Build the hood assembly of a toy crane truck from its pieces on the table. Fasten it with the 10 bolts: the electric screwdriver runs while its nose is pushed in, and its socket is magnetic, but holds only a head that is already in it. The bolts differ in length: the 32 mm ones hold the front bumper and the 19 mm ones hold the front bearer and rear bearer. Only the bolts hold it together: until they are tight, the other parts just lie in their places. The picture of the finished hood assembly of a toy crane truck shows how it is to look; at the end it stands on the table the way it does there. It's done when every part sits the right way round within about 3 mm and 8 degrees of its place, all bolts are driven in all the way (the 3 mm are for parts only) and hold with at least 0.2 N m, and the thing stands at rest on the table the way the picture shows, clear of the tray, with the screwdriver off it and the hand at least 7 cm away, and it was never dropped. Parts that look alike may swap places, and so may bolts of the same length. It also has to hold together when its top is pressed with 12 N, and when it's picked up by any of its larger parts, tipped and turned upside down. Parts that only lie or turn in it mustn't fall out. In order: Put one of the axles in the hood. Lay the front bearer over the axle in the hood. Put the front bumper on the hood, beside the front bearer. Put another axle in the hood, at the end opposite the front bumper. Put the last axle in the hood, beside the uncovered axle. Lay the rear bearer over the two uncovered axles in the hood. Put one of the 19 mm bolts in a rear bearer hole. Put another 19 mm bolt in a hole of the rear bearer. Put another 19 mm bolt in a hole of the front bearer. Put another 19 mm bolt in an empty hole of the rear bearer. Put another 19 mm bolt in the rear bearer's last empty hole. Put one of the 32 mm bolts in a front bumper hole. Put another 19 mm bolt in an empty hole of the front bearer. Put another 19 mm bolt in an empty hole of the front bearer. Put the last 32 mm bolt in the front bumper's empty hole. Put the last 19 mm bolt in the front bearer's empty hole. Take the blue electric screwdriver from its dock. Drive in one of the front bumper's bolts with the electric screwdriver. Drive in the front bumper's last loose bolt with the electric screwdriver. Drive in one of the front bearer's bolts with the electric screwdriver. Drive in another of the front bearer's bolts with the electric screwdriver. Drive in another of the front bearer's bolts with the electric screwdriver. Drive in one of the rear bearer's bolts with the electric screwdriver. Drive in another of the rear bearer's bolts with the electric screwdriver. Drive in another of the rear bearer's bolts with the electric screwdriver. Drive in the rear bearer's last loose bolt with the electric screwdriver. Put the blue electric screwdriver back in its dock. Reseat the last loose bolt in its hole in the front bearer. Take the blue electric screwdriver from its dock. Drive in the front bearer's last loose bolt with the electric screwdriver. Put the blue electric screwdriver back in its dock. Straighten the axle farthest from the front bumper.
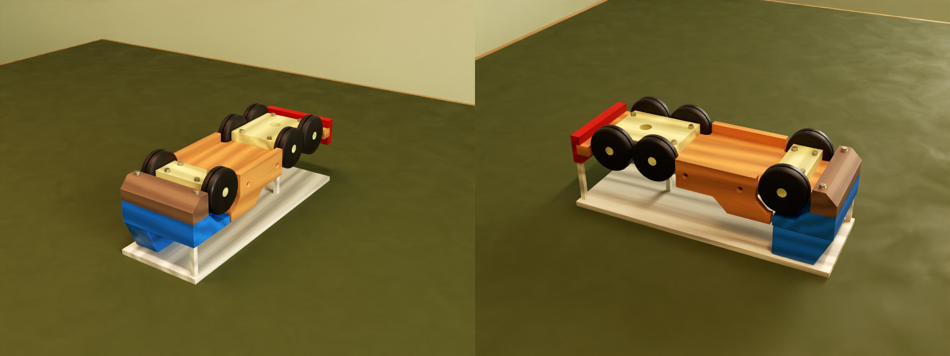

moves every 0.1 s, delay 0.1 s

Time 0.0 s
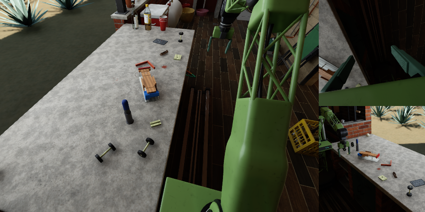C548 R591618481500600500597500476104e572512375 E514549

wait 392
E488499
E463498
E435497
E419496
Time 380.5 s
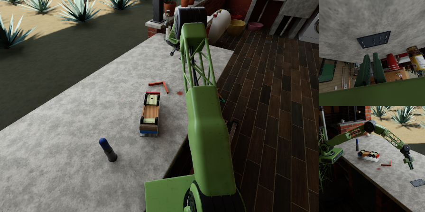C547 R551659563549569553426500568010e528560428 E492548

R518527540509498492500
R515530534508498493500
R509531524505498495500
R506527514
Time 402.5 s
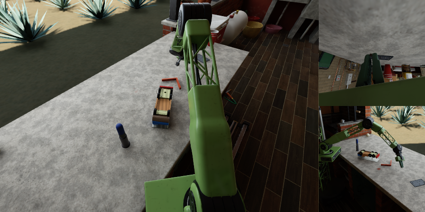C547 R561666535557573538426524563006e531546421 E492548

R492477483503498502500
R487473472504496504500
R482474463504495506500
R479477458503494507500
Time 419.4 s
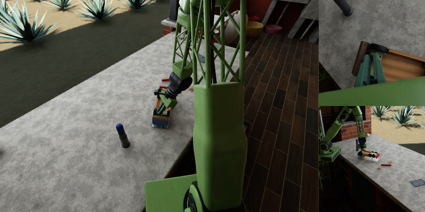C547 R492661384455587481463501593010e525493373 E492548

R500490501
R500482501501499501500
R501477503503500501500
R504476507506501500500
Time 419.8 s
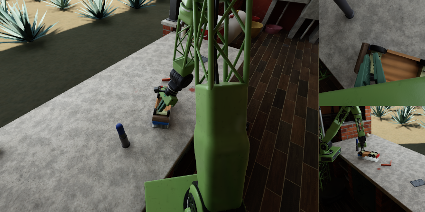C547 R493653386454587484463498593010e526488365 E492548

R507475514509501499500
R512475526513502498500
R518475537516502497500
R523478544517503496500
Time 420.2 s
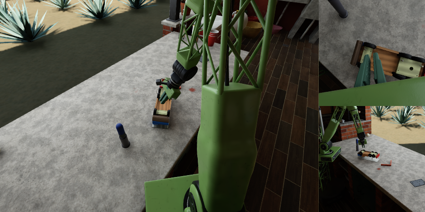C547 R498643396456590500464483592010e531479352 E492548

R526482548516503495500
R528486550516503493500
R528489550515502492500
R528491550514501491500
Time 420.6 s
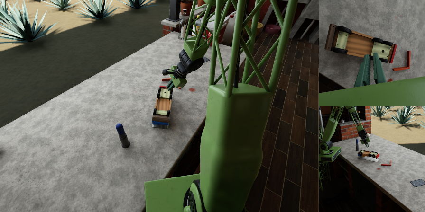C547 R511636420466591525464463586010e535477348 E492548

R529493551513501490500
R528494550512500489500
R528494549511498488500
R530496549510497486500
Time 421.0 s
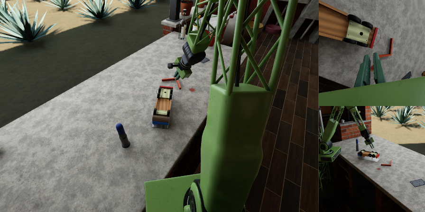C547 R521633439478590538458456579010e537479352 E492548

R530498549509496486500
R529499549508495487500
R526500543507495488500
R516500527504496492500
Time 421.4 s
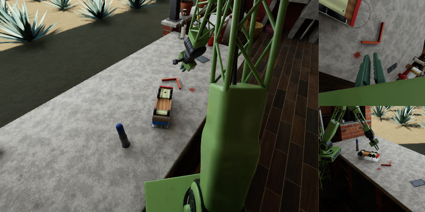C547 R534633459492588547444457570010e539484361 E492548

R507499513502499495500
R504499507502500497500
R503500507501500497500
R504500506501500497500
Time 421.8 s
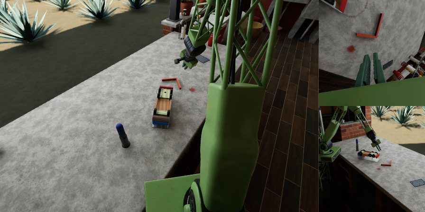C547 R536633464497587550440458568010e539485363 E492548

R503500505501500497500
R504500506501500497500
R504500507501500498500
R503499507501500498500
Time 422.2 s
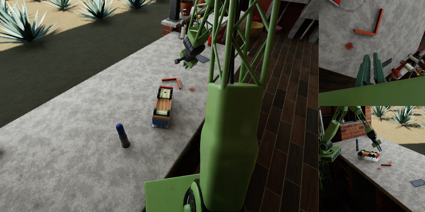C547 R538633466500586551439459568010e539486364 E492548

R503499507501500497500
R503499506501500497500
R504500505500500497500
R504500505500500497500
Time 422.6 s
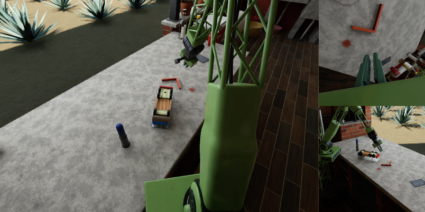C547 R539633469503585553437461567010e539487365 E492548

R504500506500500497500
R504500506500500497500
R504500507500499497500
R512501520501497494500
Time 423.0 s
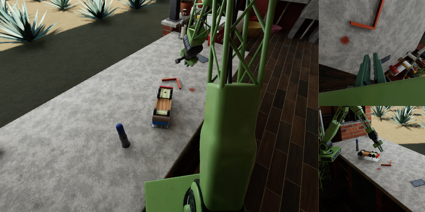C547 R541633471506584553435463566010e539488367 E492548

R522502537503495490500
R528504546503496487500
R530503547503497486500
R529503547503498486500
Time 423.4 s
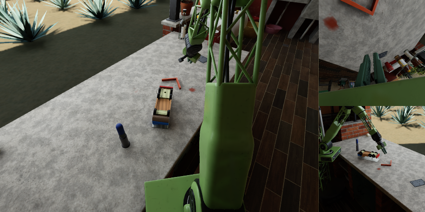C547 R554635492519580557424475560010e541496378 E492548

R529504547504499486500
R528506547503501486500
R528507546502502487500
R528508546502503488500
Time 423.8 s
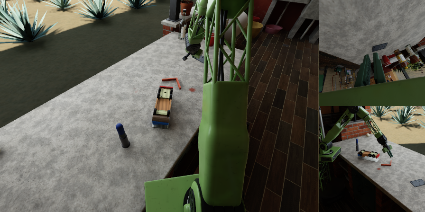C547 R564638509532574559421486560010e542508391 E492548

R530509545502504488500
R529511545502505489500
R528512545501505490500
R528514544501505491500
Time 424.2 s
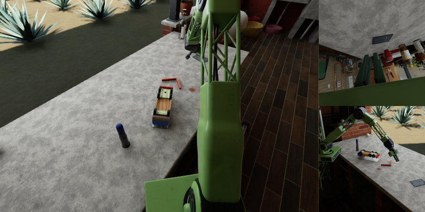C547 R578643531549566557425499566010e544523406 E492548

R528516543501505491500
R527519542500506491500
R526522541500506492500
R525526539500505493500
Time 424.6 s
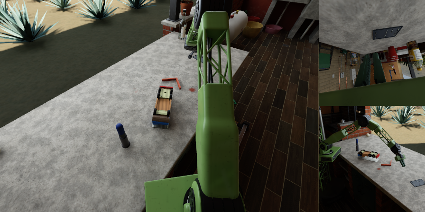C547 R588651547560561552430508571010e547545420 E492548

R524528536500505494500
R520533532499505495500
R516537527499504496500
R511536519500503497500
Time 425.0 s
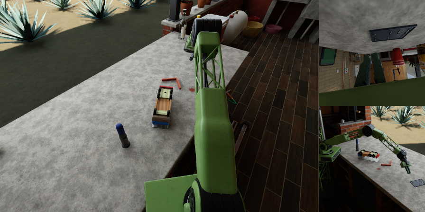C547 R597666561567558546436514576010e549570432 E492548

R507532511500502498500
R504522505
R502515502499500499500
R501506501
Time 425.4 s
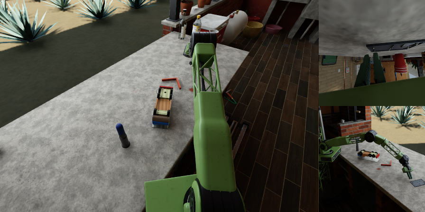C547 R599676564569557544438516577010e549581436 E492548

hold
R500500500
hold
hold
hold
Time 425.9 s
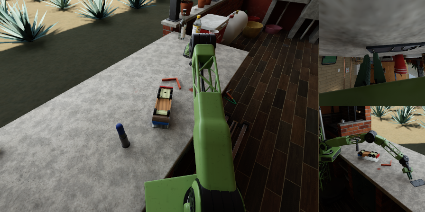C547 R599677564569557544438516577010e549582436 E492548

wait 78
R502501502
R505502505
R510504509
R512504511
R511504509500501500500
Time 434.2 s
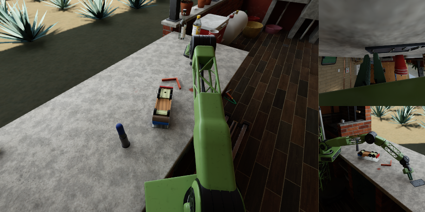C547 R603678567569557544438516577010e552587437 E492548

R507504507
R503504504
R501505501501500500500
R500505500
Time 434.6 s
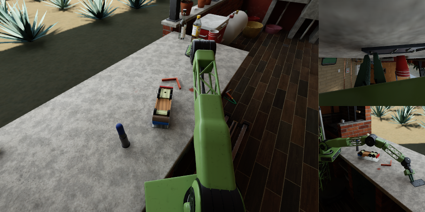C547 R605680569570557543439516577010e553592438 E492548

R500504500
hold
hold
R500502500500500500490
hold
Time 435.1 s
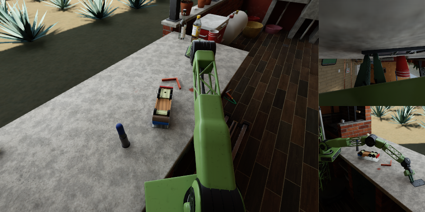C547 R605681569570557544439516577007e553592439 E492548

hold
R500501500
hold
hold
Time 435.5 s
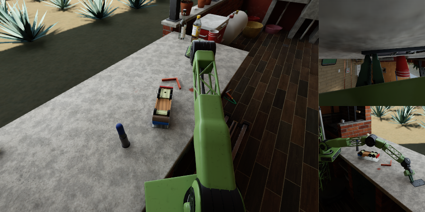C547 R605681569570557544439516577006e553592439 E492548

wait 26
R500499500
R500495500
R500487500
R499479499
R498475498501501501500
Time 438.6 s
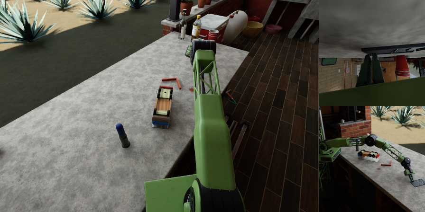C547 R605676569570557544439516577006e553589438 E492548

R496474496503502502500
R492474490505505505500
R487470481509509509500
R481469473512512512500
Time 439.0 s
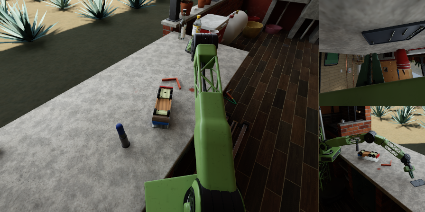C547 R601664564569558544444504583006e551574433 E492548

R476473467514516515500
R473478463515519517500
R472481461516520517500
R471484460516520517500
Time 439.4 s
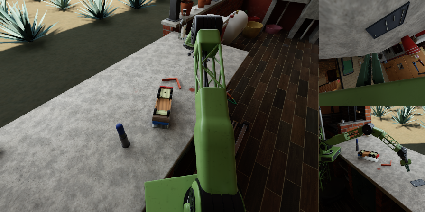C547 R590653549565564541470472591006e545552424 E492548

R471487460516521517500
R472488459516522517500
R471490459516522516500
R470491459515522516500
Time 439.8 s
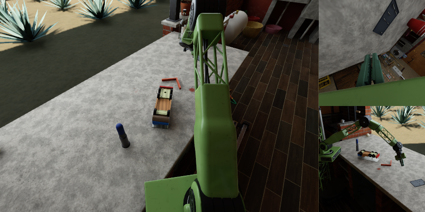C547 R577648531561569538508447584006e539535414 E492548

R470492459515523516500
R471493459515524515500
R471495460515524514500
R472496460514524514500
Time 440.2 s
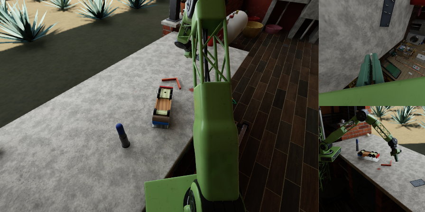C547 R565644513558574535547435560006e533521404 E492548

R471496460514524514500
R471497460514524514500
R470498461514525514500
R470498461514525513500
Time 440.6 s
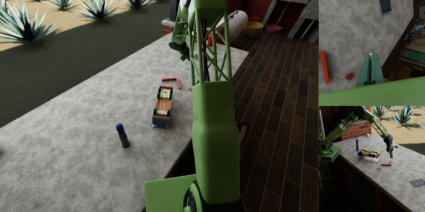C547 R552643496554578532576439523006e527511394 E492548

R470499460514525513500
R470500460513526513500
R470501459513526512500
R469502459513526512500
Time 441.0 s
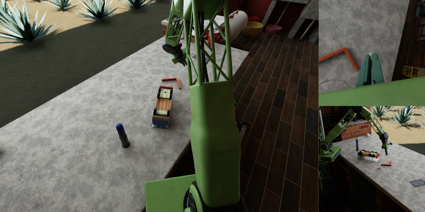C547 R539642478550581529586454479006e520503385 E492548

R469502459512526512500
R470503459512527511500
R469504457512527511500
R469506457512527511500
